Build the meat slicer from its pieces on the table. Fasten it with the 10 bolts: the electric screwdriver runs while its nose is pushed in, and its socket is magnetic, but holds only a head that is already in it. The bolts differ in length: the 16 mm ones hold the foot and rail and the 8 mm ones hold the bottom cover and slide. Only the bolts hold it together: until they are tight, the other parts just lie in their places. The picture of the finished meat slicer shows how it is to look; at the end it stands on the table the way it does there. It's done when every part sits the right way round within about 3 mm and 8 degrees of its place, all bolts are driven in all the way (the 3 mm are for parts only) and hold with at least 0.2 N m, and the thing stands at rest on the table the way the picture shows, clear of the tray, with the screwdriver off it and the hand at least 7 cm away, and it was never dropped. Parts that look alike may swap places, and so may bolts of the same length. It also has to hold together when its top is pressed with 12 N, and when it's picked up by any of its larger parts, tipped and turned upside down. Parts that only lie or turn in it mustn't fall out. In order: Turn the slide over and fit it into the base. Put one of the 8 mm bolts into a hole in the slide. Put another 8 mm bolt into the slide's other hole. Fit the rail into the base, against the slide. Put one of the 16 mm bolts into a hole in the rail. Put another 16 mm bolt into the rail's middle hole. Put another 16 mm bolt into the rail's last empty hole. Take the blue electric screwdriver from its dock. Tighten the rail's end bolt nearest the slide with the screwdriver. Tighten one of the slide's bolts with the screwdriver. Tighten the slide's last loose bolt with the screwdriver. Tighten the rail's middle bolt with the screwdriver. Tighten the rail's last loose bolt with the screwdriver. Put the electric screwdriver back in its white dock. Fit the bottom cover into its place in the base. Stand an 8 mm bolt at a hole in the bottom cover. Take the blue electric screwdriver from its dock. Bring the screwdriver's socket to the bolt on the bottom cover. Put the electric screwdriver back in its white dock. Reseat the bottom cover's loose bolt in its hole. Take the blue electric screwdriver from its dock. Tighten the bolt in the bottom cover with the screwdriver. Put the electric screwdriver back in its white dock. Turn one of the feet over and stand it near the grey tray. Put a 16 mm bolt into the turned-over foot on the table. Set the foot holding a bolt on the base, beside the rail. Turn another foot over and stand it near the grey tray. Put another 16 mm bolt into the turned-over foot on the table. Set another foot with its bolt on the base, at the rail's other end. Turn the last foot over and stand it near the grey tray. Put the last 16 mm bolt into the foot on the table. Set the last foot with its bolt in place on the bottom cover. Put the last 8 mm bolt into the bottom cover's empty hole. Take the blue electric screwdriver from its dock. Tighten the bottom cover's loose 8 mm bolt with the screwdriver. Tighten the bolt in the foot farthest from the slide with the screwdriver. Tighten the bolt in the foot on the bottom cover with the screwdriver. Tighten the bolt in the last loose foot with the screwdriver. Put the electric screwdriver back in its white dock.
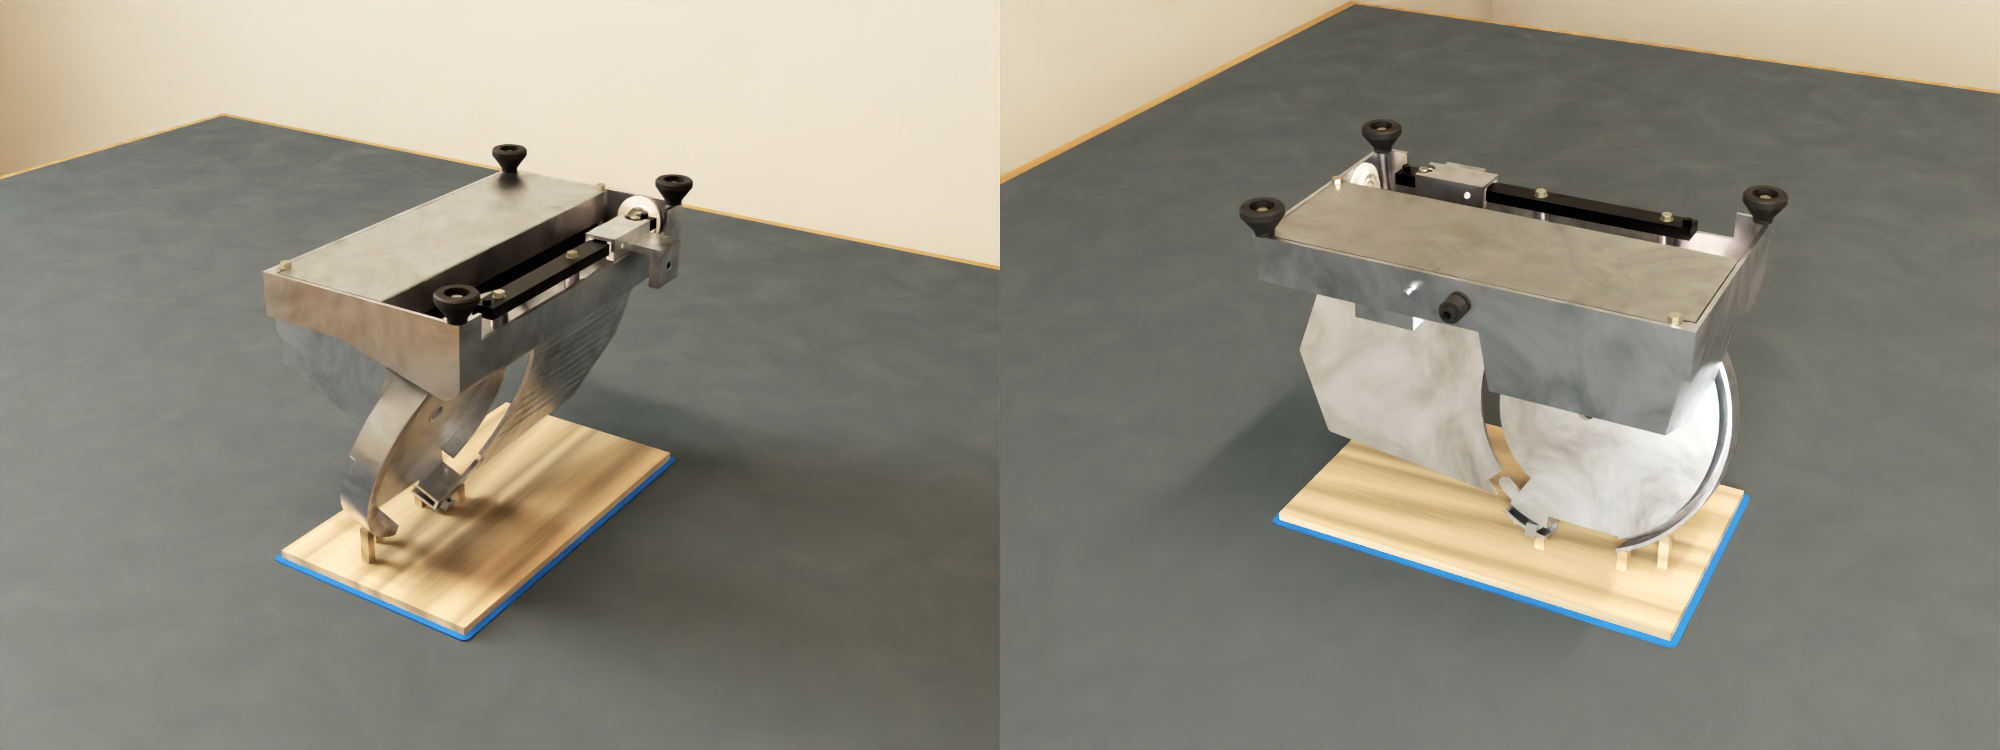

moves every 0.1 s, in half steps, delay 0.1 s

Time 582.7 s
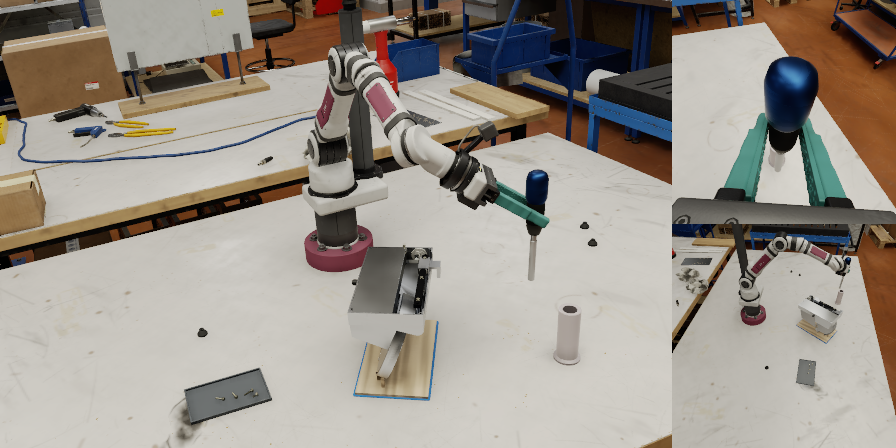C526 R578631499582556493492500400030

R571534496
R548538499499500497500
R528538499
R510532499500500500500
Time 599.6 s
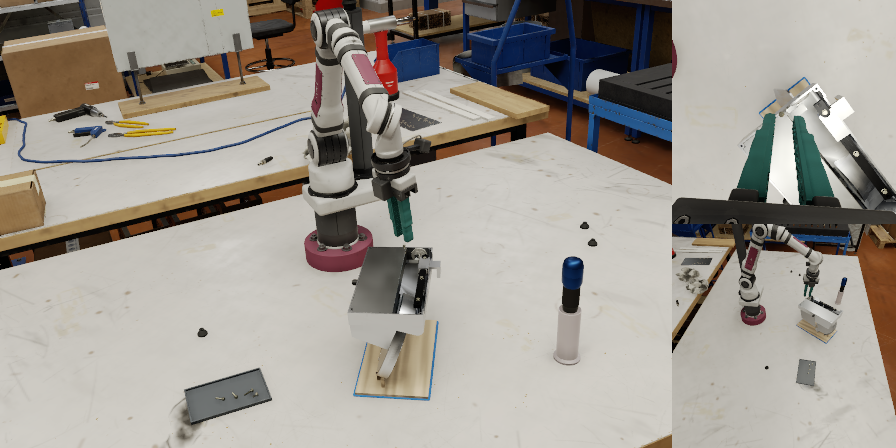C526 R518652535508599513561506421018

R501496498504464497500
R500496500504464497500
R498496499505464496500
R498496499506466497500
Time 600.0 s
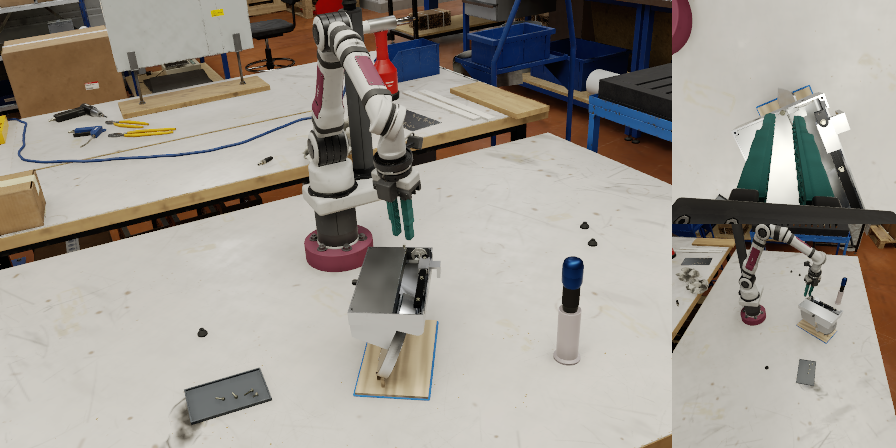C526 R518651534506598518580506440018

R500496500506466497500
R500494500505464496500
R500496500506464494500
R499496497506466494500
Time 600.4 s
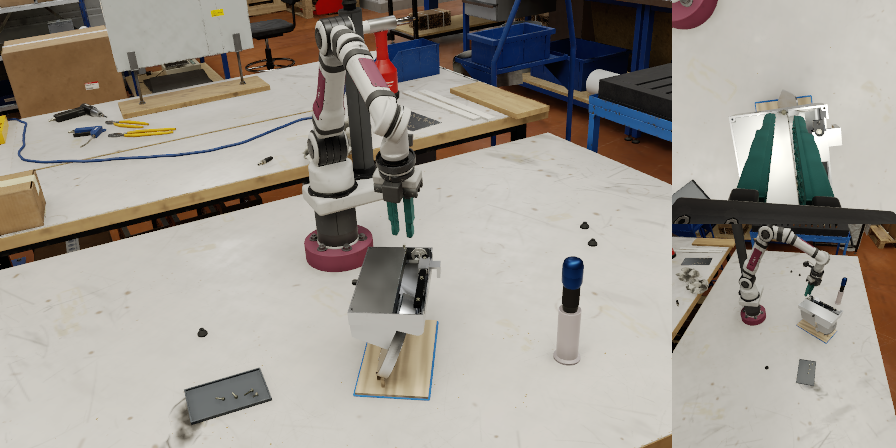C526 R518650534503597524594505467018

R499496497506466494500
R500500500506468494500
R502506501504474493500
R502514501503480495500
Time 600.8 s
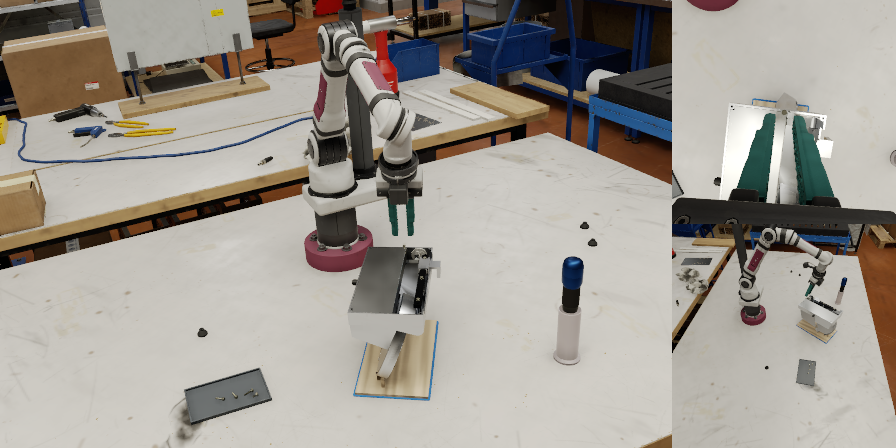C526 R518650534501596528599502488018

R501522503501488498500
R503522504501494498500
R503518504
R501512503
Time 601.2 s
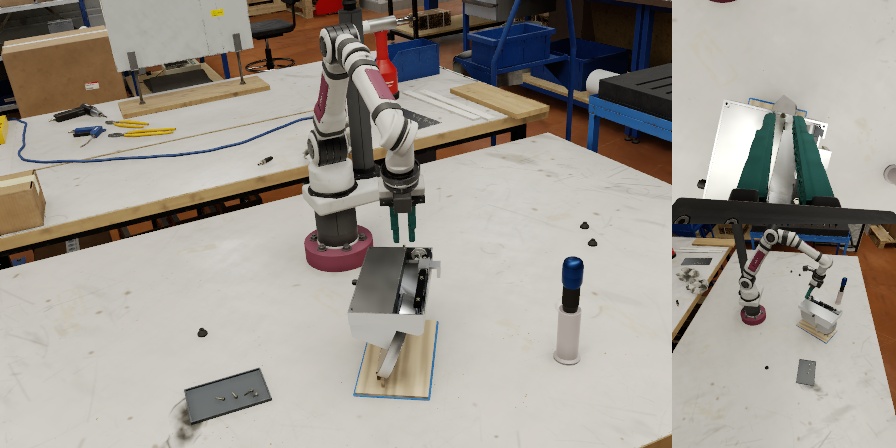C526 R519655534501595530600500496018

hold
R500502500
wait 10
R500502500
R500504500500498500500
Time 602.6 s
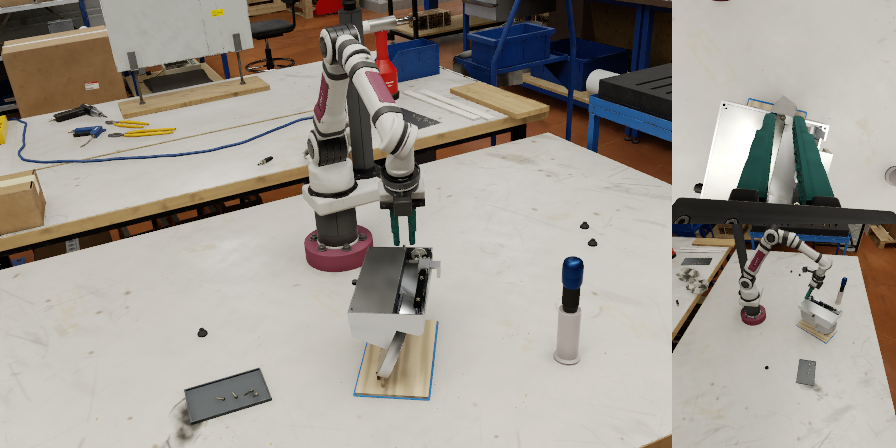C526 R519656534501595530600500496018

R500506500500494500500
R501510503500494500500
R501510503500494500500
R500510500
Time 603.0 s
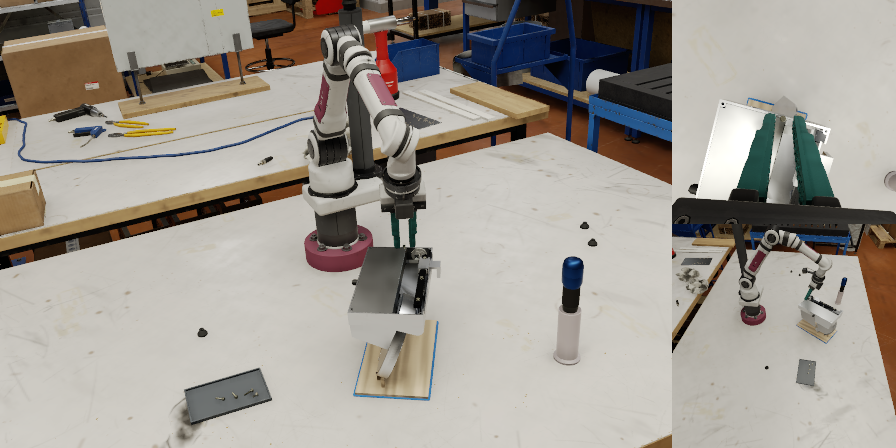C526 R519657535500595530600500499018

R500508500500496500500
R500504500
R500504500
hold
hold
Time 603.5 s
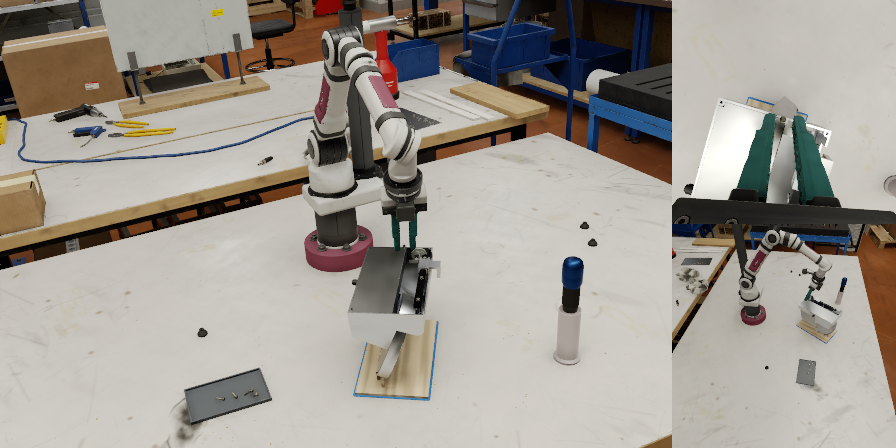C526 R519658535499595530600500502018

R500504500500500500482
hold
hold
hold
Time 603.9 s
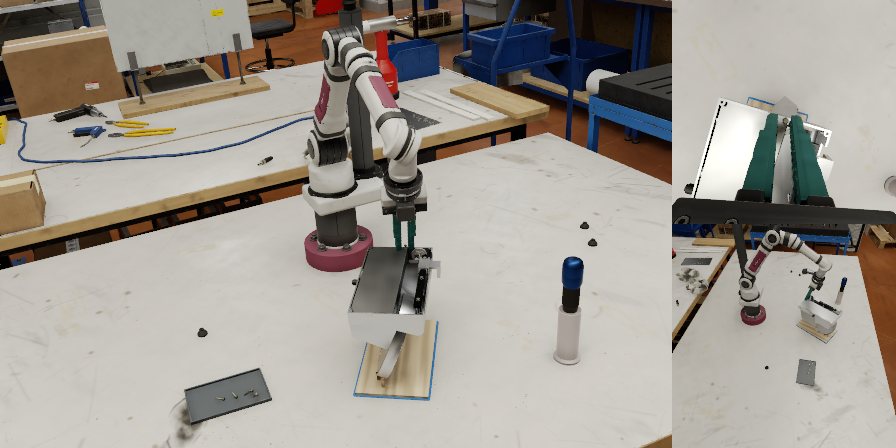C526 R519658534499595530600500502006

hold
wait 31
R501502503
R501498503
R500494504
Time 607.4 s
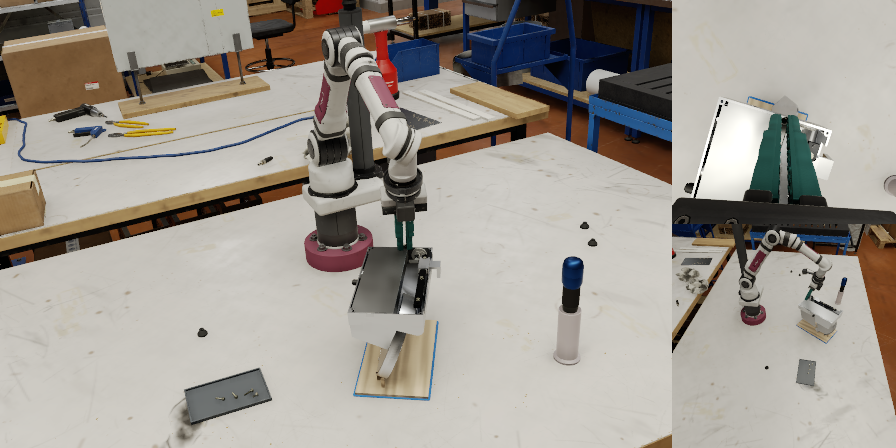C526 R519658534499596530600500502005

R496484503500502500500
R493474501501504498500
R479464488500506496500
R469464474495508493500
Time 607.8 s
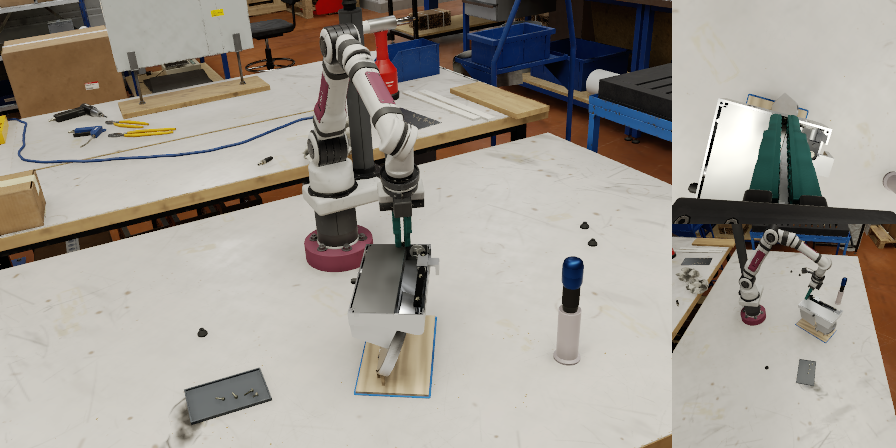C526 R517655534502596529600498500006

R457466458488508489500
R451470443479504484500
R454472434473500483500
R462470433469494481500
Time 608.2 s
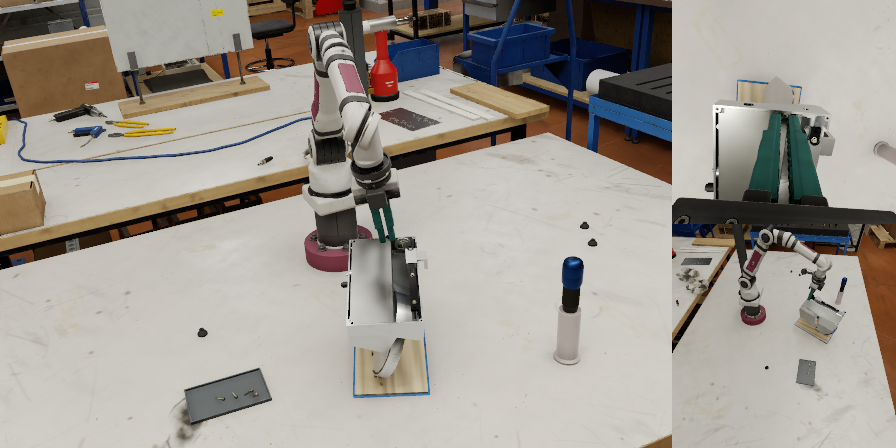C526 R510648525513597521599487497004

R470470442471490482500
R474472447470488484500
R504504509505502503500
hold
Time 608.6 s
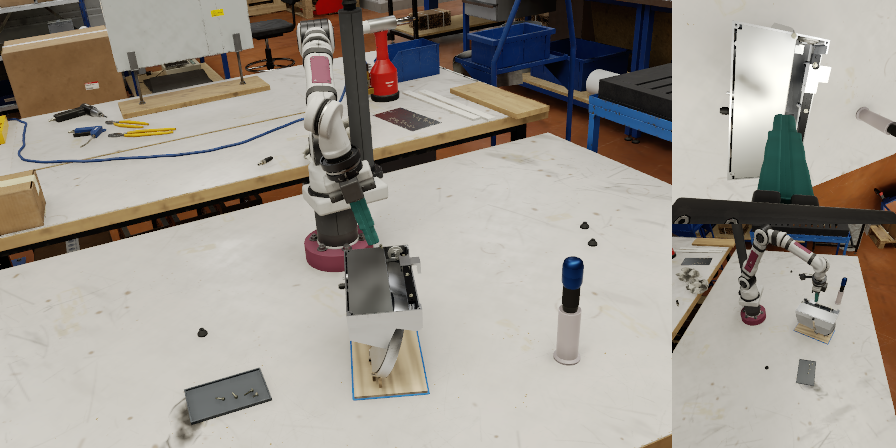C526 R505644516523597508597477504000

hold
hold
hold
hold
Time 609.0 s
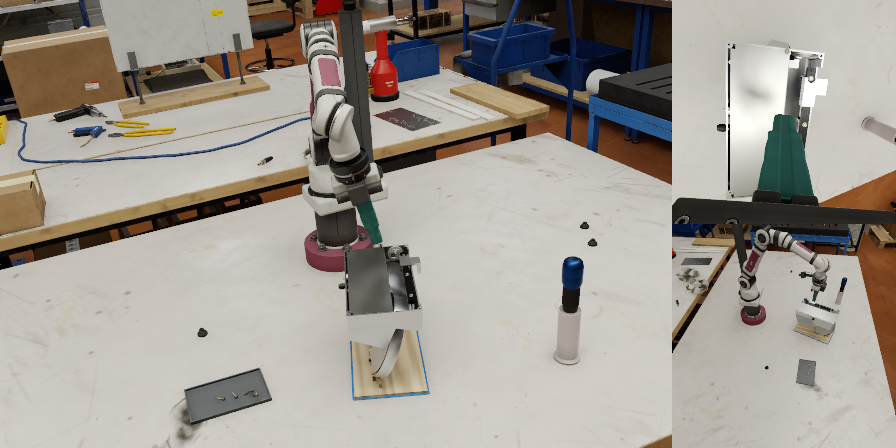C526 R506645518520597511598479502000

hold
hold
hold
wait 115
R502502496499500502500
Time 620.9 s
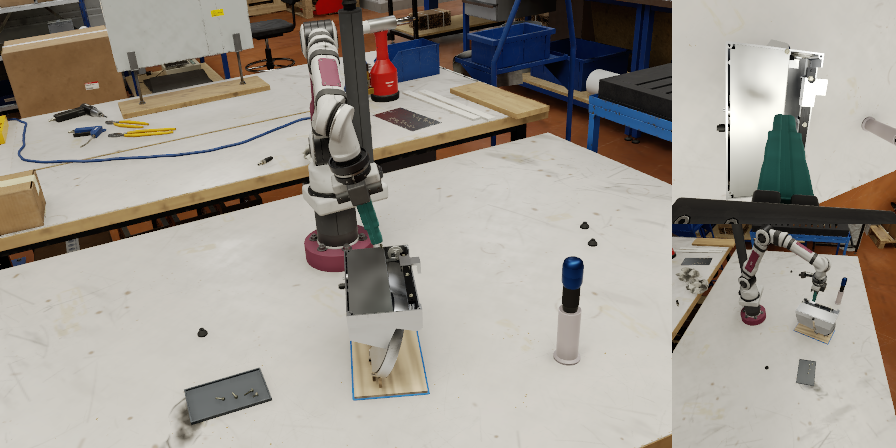C526 R506645518520597511598479502000

R508506490497500505500
R515512481495500513500
R522516469492502518500
R528522461488502521500
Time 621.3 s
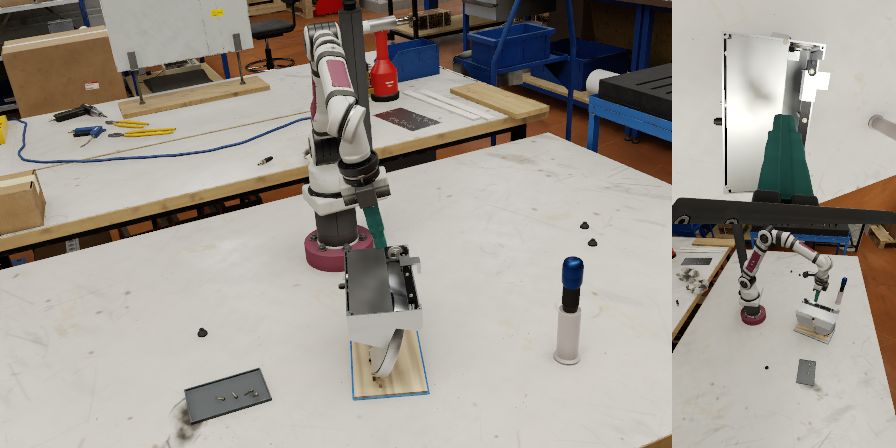C526 R509647514512599507599488502000

R528528461487502520500
R522530469489500517500
R513528480492500510500
R506524489
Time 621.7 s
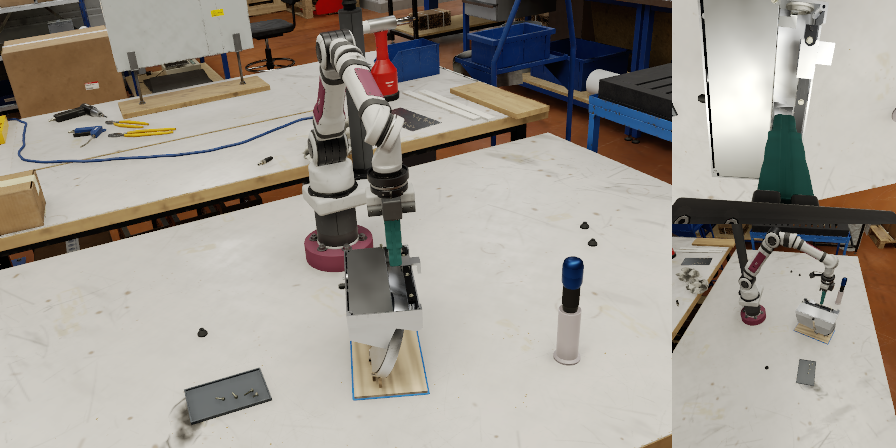C526 R513653507500600500600500502000

R500516496497500501500
R498510499
R500504500
hold
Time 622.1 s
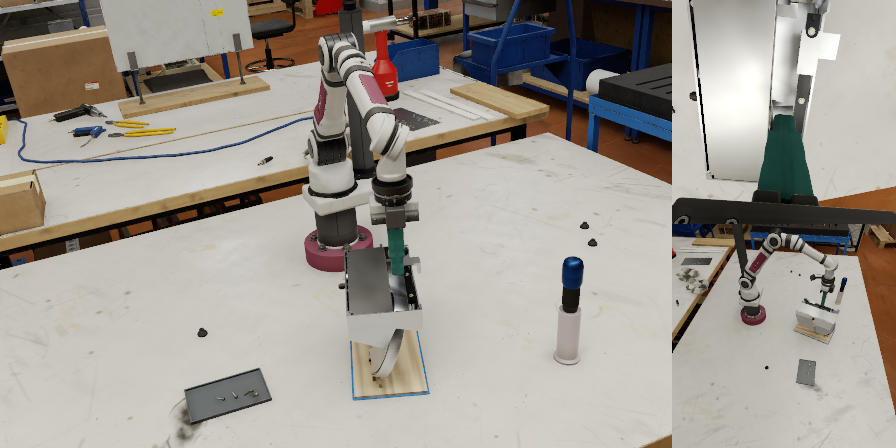C526 R513656506499600499600501502000

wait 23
R500504500
R500510500
R497516501
R497518501
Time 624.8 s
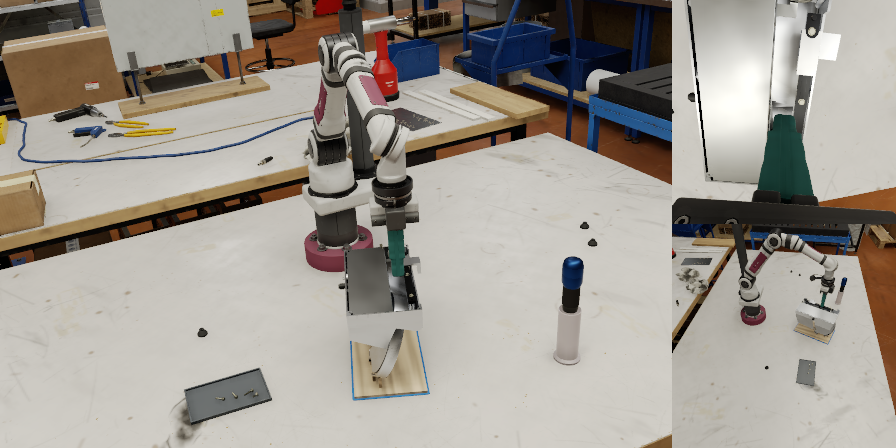C526 R513657507499600499600501502000

R497514501
R496508500
R496504500
R496502500
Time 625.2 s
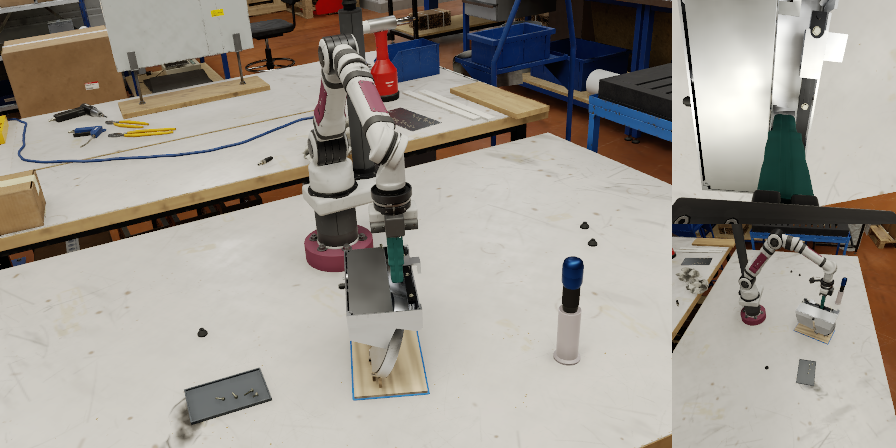C526 R513660507499600499600501502000

R496500500
R496500500
R496500500
hold
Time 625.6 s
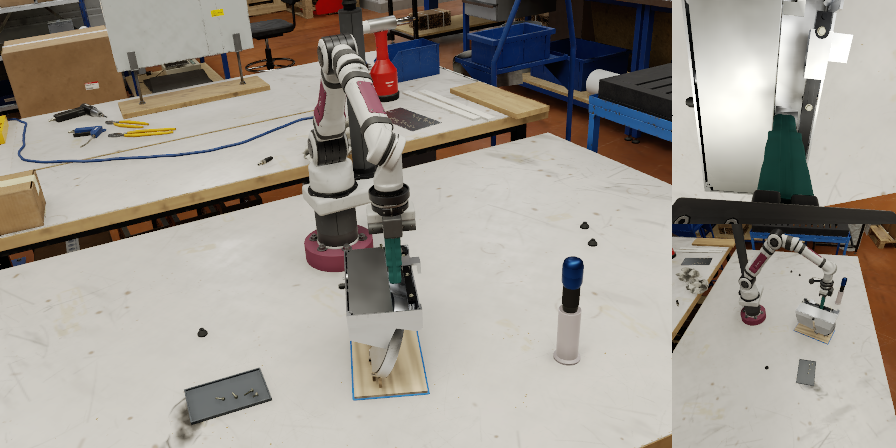C526 R512660507499600499600501502000

R498500499
R498500499
hold
hold
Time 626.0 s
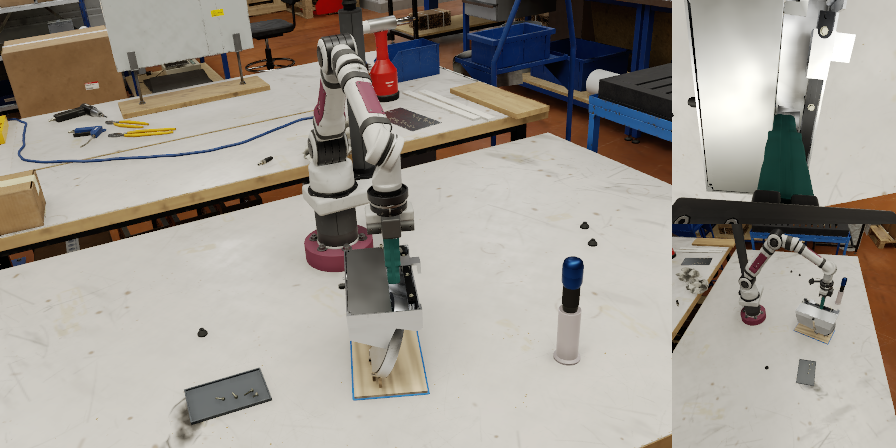C526 R511660507499600499600501502000

hold
hold
hold
hold
